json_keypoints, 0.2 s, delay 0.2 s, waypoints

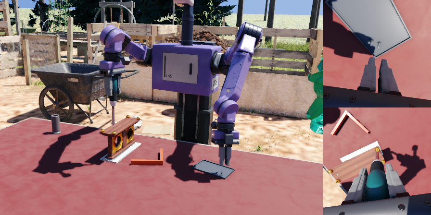R 631 -66 306, 0 0 -100, 98 -18 0, 35. L 529 374 63, 16 10 -98, -56 83 -1, 11. Base. Camera 1642 650 593, -86 -43 -27, -45 89 2
{"right": {"points": [631.0, -66.1, 425.7, 604.2, -61.2, 305.7, 657.9, -71.1, 305.7]}, "left": {"points": [510.0, 362.2, 181.1, 520.6, 387.2, 63.2, 538.1, 361.4, 63.4]}, "base": [0.0, 0.0, 0.000]}

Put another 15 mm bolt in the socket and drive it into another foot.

{"right": {"points": [632.7, -63.6, 417.7, 610.8, -59.4, 297.7, 654.8, -67.5, 297.7]}, "left": {"points": [511.0, 362.3, 181.4, 520.3, 387.2, 63.3, 538.0, 361.4, 63.5]}}
